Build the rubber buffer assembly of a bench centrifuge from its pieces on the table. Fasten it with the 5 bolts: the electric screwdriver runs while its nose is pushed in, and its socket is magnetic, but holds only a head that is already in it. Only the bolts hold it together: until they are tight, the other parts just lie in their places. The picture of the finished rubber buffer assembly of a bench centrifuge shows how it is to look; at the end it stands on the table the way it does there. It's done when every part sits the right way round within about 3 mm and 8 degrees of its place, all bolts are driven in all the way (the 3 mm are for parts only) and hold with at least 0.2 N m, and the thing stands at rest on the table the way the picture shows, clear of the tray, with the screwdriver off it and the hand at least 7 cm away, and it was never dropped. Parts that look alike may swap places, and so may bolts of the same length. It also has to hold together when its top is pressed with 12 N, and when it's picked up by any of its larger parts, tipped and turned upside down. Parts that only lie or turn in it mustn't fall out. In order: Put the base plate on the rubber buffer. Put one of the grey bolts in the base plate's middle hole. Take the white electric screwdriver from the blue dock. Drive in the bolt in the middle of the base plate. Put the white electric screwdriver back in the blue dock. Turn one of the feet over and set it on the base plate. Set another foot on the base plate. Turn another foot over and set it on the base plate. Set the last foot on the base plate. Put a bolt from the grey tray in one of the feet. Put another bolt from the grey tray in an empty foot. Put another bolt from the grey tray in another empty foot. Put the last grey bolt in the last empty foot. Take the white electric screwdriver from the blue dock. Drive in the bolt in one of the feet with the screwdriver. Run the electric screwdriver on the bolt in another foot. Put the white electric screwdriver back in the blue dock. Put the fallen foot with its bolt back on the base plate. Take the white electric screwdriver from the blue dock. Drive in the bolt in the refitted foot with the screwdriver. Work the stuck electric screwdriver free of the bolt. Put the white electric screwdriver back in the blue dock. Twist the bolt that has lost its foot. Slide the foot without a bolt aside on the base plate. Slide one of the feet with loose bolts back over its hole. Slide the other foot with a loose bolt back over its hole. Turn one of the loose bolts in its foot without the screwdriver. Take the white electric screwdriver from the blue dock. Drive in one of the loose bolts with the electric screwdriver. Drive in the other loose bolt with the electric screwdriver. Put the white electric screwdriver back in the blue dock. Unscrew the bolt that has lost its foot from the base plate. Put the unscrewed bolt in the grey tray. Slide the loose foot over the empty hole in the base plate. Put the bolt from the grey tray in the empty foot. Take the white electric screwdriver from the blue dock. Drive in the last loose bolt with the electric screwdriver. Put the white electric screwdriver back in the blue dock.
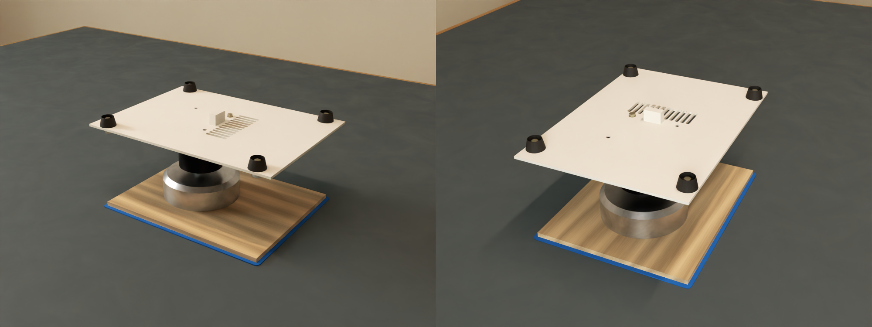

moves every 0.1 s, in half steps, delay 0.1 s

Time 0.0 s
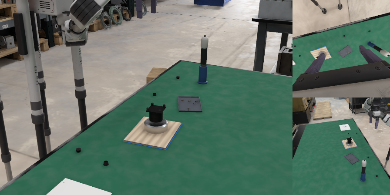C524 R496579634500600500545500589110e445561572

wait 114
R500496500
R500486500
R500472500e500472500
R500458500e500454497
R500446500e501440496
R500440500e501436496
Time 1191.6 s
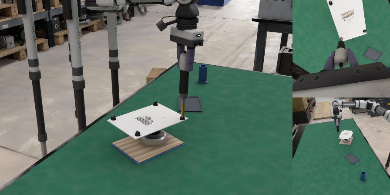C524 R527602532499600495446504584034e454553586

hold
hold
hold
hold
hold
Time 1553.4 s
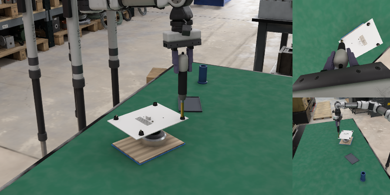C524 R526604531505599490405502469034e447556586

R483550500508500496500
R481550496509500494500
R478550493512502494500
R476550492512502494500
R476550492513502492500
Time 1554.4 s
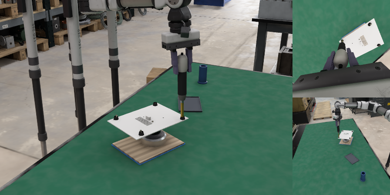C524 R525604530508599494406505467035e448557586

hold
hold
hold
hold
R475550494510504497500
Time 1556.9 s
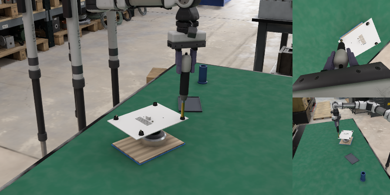C524 R528604531499600494405497469034e454555585

hold
hold
hold
hold
hold
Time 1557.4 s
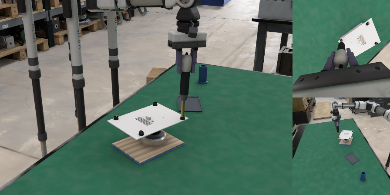C524 R528604530499600494405497469034e455555585

R499508504
R499504504
R499502504
R499502502
R499500502
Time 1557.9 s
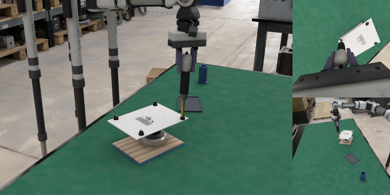C524 R528604531498600494405497469034e455554585

R498500503
hold
R499502504
hold
hold
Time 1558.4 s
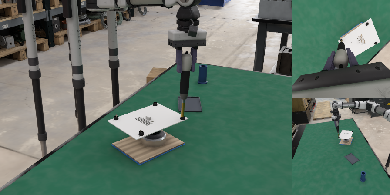C524 R528603531498600494405497469034e455554585

hold
hold
hold
hold
hold
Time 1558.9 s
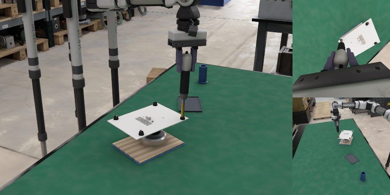C524 R528603531498600494405497469034e455554585

R498502503507500500518
hold
hold
R499502504
R502500501
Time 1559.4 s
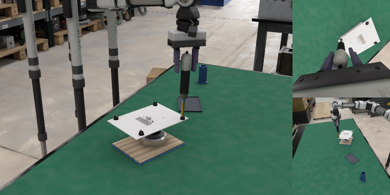C524 R527603531498600496405497469052e455554585

hold
hold
hold
hold
hold
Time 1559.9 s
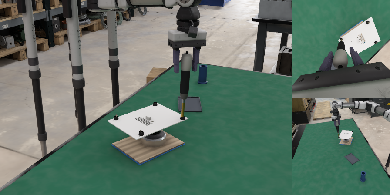C524 R528603531498600497405497469052e456554585

hold
hold
hold
hold
hold
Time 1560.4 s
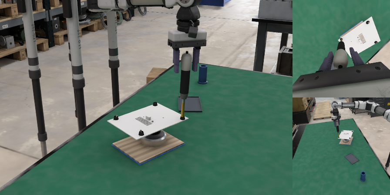C524 R528603531498600497405497469052e456554585

hold
hold
hold
hold
hold
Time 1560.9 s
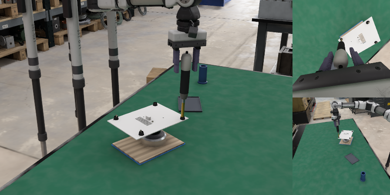C524 R528603531498600497405497469052e456554585

hold
hold
hold
hold
hold
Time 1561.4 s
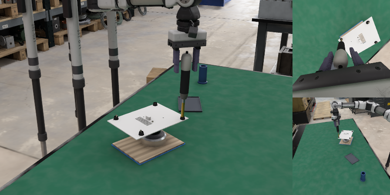C524 R528603531498600497405497469052e456554585

hold
hold
hold
hold
hold
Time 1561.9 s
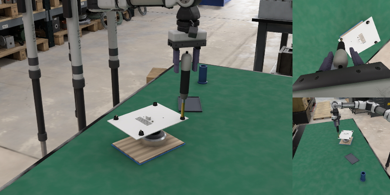C524 R528603531498600497405497469052e456554585

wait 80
R500496500
R500490500
R500476500
R500462500
R500448500
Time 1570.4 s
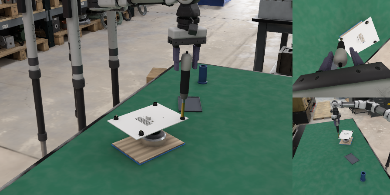C524 R528599531498600497405497469052e456552585

R500440497
R500438497
R498438499
R492446497500498500500
R481456488500492500500
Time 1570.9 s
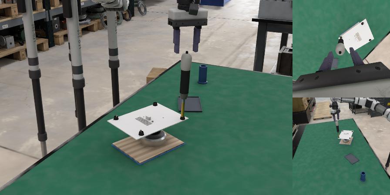C524 R527584530498600497405497468052e459545587

R467474480502488501490
R453488472503482500500
R445498466504480498483
R442504464504478498500
R447512467503480500491
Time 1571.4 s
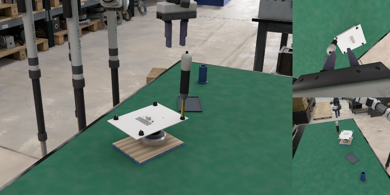C524 R516581523500600499411499455035e455544587

R456526472501482498500
R468546479501488498492
R478568486500492500500
R489580494500496500493
R496586499
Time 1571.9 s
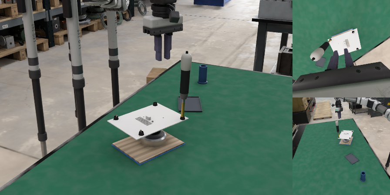C524 R509594519500600500416500446012e450551586

R500584500500500500495
R502582501
R499578502e490546497
R500576503
R502572501499500502495
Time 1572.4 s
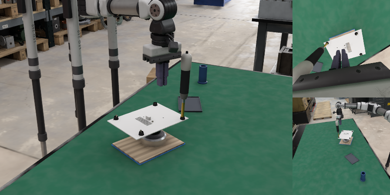C524 R508614519500600500416500446004e447562585

R504566501
R503562500
R503560500
R503558500
R500556500499500502500
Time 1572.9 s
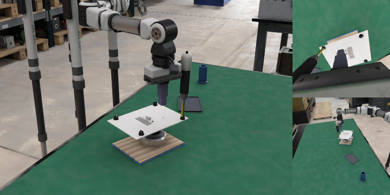C524 R509630519499600500416499446000e447569585

R501552498
R501546498499500502500
R501538498
R500528500499500502500
R500522503499500502500
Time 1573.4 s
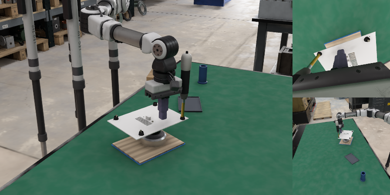C524 R509640519498600499416498446000e448574585

R502514501
R500508500499500502500
hold
hold
hold
